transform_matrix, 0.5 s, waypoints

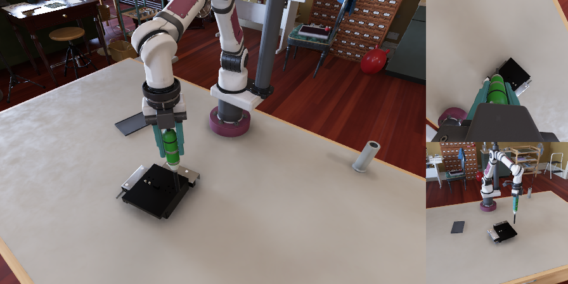R 429 113 252, -1 1 -100, 73 -68 -1, 31. Camera 693 424 652, -59 -43 -68, -60 80 1
matrix: 0.682 0.731 -0.006 0.429 0.731 -0.682 0.009 0.113 0.003 -0.010 -1.000 0.252; gripper: 0.031

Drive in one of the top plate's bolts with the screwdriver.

matrix: 0.891 0.454 -0.008 0.447 0.454 -0.891 0.008 0.001 -0.004 -0.011 -1.000 0.243; gripper: 0.000
